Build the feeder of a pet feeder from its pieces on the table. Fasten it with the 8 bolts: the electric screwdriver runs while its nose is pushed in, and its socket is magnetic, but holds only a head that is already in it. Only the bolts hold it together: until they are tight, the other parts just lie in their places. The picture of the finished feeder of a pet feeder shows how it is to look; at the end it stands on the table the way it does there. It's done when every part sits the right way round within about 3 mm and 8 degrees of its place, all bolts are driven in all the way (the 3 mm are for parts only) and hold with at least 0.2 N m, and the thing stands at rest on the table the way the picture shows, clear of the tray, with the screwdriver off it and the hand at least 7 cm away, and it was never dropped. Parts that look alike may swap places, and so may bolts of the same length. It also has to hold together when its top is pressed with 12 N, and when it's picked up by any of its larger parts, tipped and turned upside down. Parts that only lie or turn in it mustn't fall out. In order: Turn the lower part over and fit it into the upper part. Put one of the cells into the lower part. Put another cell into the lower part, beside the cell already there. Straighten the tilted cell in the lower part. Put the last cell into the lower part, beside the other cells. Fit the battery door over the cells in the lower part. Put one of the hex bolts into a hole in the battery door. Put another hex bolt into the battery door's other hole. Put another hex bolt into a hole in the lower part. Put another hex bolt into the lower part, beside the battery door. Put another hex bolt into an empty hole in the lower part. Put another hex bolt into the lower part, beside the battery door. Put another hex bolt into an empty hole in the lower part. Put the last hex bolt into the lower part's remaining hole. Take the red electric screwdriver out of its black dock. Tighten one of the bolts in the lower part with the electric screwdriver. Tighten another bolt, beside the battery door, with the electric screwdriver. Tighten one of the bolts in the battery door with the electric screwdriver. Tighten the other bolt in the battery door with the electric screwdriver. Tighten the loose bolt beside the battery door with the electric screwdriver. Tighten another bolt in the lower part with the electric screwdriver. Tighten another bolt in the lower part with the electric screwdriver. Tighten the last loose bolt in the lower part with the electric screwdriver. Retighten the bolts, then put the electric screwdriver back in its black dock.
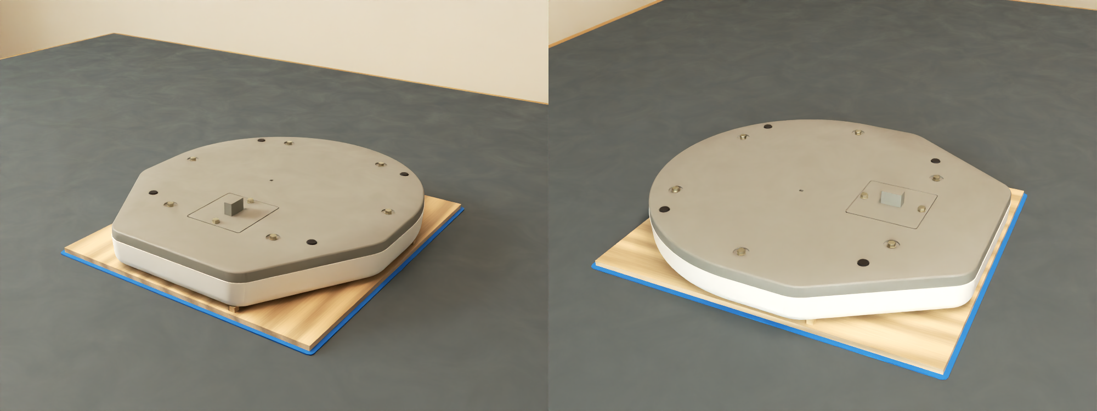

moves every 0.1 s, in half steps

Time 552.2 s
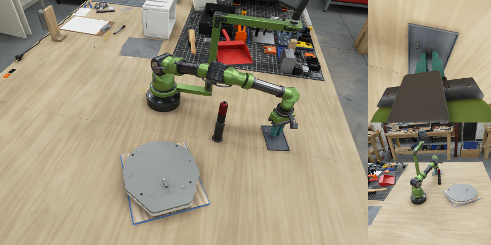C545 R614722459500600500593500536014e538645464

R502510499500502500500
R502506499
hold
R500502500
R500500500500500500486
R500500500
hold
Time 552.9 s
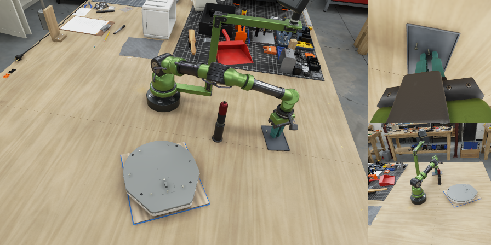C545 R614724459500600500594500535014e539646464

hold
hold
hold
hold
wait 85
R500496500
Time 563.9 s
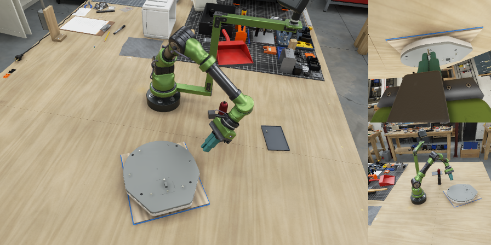C545 R526701418442579480533500406006e504614465

R383498508493562526500
R386504519497564528500
R389508526500564528500e487522472
R398510530503560526500
R409512531503554523500
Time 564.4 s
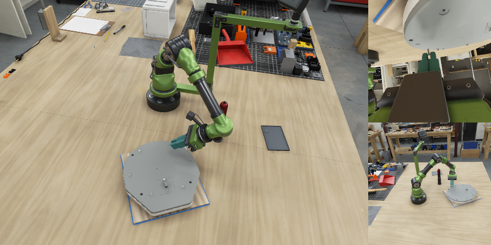C545 R496703424423561520475500403006e501618459

R435510525504540517500
R461508516503524510500
R484504508503510503500
R496502501501504502500
hold
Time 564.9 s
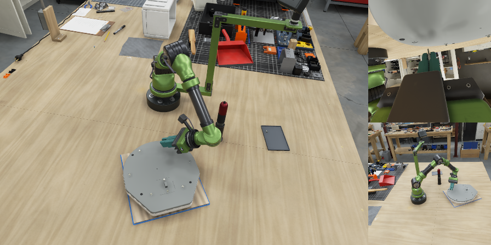C545 R489704427424555534460500408006e499621456

hold
R500500500
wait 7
R502502506
R506506511501500504500
R508508516502500506500
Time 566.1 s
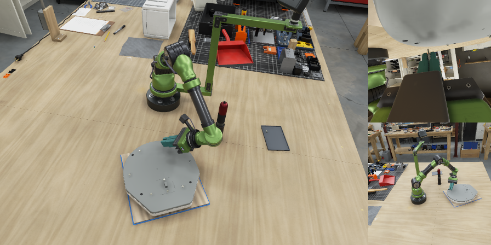C545 R489705429423553534460500408006e500622456

R509512521504500507500
R511514520504500507500
R508514516502500506500
R505512509503500503500
R503510503
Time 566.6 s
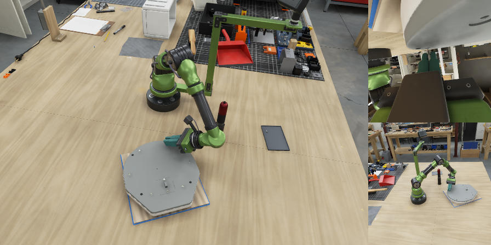C545 R491708433420549535460500408006e503624455

R500506500
R499504498
R497504500
hold
R497502500501500504500
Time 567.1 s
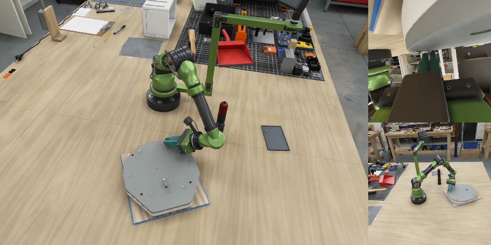C545 R491709433420548535460501408006e503625454

R497500500502500509500
R499500498503500510500
R499500498502498509500
R499502498502498509500
R499502498504500507500
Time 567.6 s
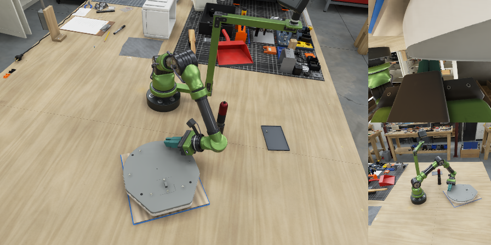C545 R492709433416541536460500408006e507628453

R500502497504500507500
hold
hold
hold
hold
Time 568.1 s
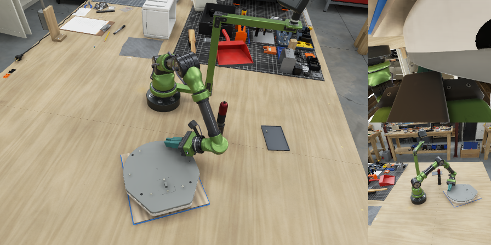C545 R492709433415538537460500408006e509630453

hold
hold
R499500498500500500515
R499500498500500500506
hold
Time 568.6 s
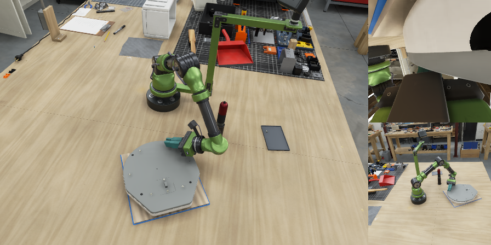C545 R492709432415538537460501408010e509630453

hold
hold
hold
hold
hold
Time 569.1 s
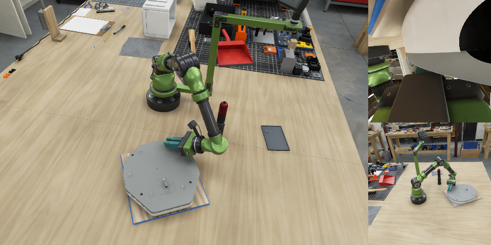C545 R492709432415538537460500408012e509630453

hold
hold
hold
hold
hold
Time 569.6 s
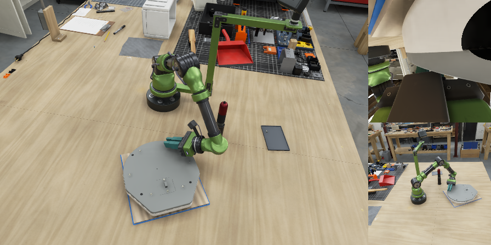C545 R492709432415538537460500408012e509630453

hold
hold
hold
hold
hold
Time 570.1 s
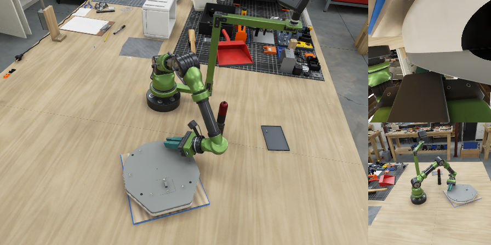C545 R492709432415538537460500408012e509630453

hold
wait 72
R500494500
R503482500500498500500
R507464502499496498500
R512444505498492494500e491454530
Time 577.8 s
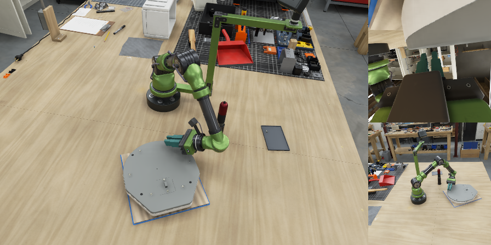C545 R492707432415538536461500408012e509627455

R522426508497484490500
R530414509495478488505
R540408508496474485500
R548408508496470483503
R553414508498464478500
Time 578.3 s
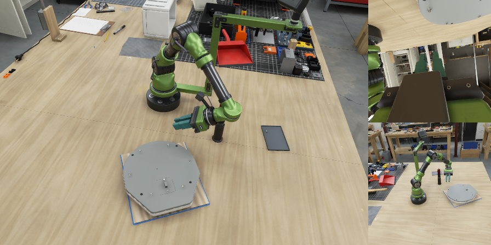C545 R500685434415549519479500402017e506609472

R562420506498460476500
R572426506501456473500
R583436507503452469503
R594448508505448468500
R605464512509444467504
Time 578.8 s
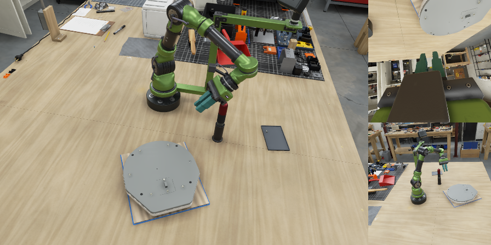C545 R523664436433572483525500403015e501599490

R611482515515444467500
R613500518517446470500
R613518521518446472500
R613534524521448475503e509510477
R609546529521454478500
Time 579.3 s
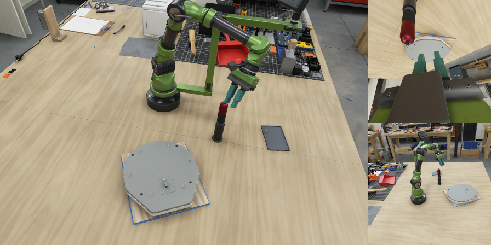C545 R553665441469590470570500428022e502598491

R603556532520458481500
R596564532521460485500
R589568533521462488500
R586572533521466488500
R581578532520470489503
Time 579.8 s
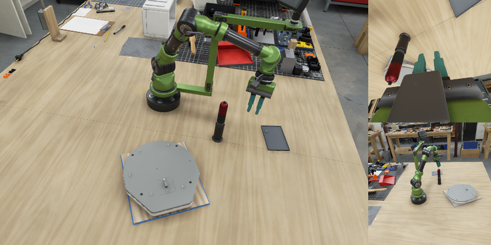C545 R579681450491598481591500458022e511606480

R575582532518472493500
R569586531516474494500
R565588529515476496500
R561588527515478496500
R556588527513480497500
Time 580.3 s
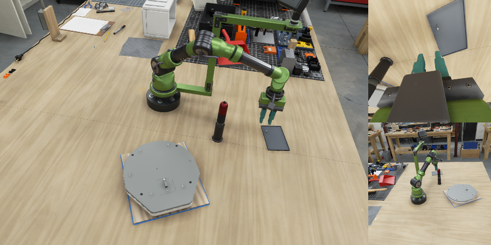C545 R598703458499600494598500482025e525621470

R545580523510484500500
R528568516507490499500
R514550507
R504530502502498499500
R501514502
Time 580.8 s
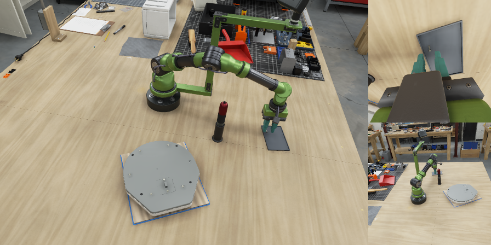C545 R605718462500600500600500490025e533632467

R500506500
hold
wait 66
R500500500500500500487
hold
hold
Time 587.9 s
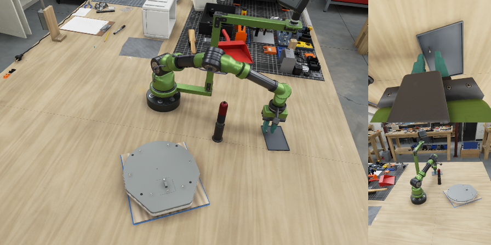C545 R605719461500600500600500491022e533632467

hold
hold
hold
R500502500
R502504499500498500500
R502506499500494500500
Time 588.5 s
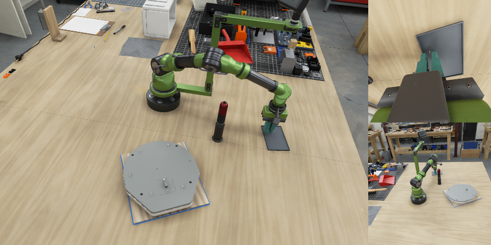C545 R606720461500600500600500492012e534633467

R502510499500490500500
R503514497500488500500
R503514497500490500500
R503512500
R502508499
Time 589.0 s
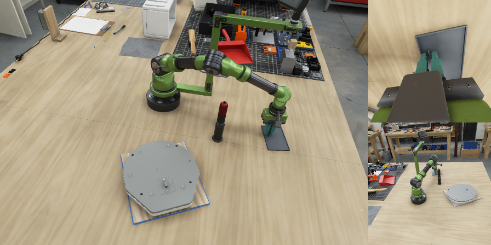C545 R606723461500600500600500499012e535635466

R502504499
hold
hold
R500504497499500498488
hold
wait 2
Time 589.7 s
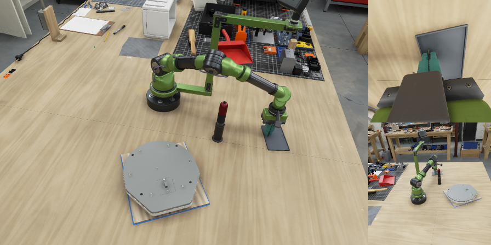C545 R606722461501600500600499499001e535635466

hold
hold
hold
hold
hold
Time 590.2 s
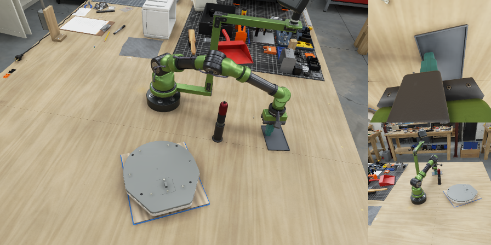C545 R606723461500600500600500499000e535635466

R500500500
hold
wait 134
R500498500
R500494500500500500514
R498486504500500500506
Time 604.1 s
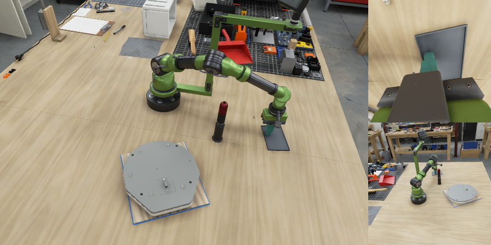C545 R606723461501600500600499499000e535635466

R496474508500500500514
R489468525
R481466544500500500529
R472470564
R467478579501500502530
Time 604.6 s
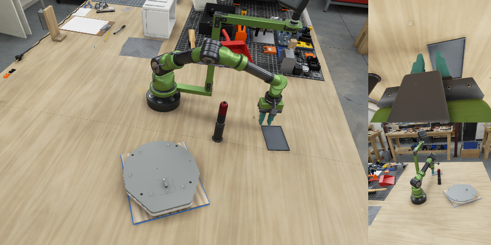C545 R601714472501600500600499499035e531626470

R465490580
R469500567501500502504
R478502549
R487504529
R493502514
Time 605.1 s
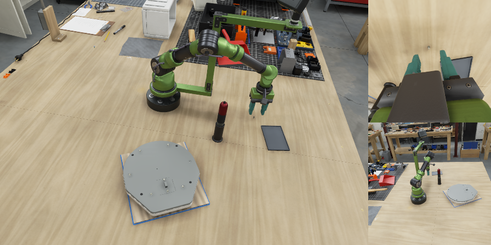C545 R596714486500600500600500499046e528620474

hold
hold
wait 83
R500500500500500500491
R500504497
R501506494500500500469
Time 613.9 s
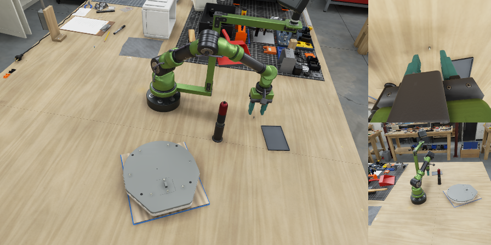C545 R595715486500600501600500499042e528620474

R500510490
R500514484499500498465
R500518484
R500518487
R501516492
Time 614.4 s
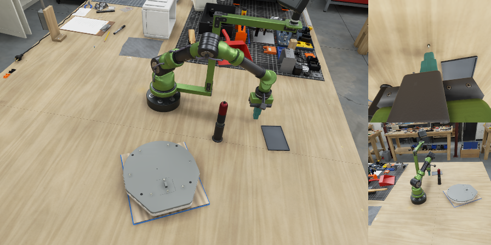C545 R595718483500600500600500499000e529622472

R500516497
R501514502
R500512503
R499508506
R499504508
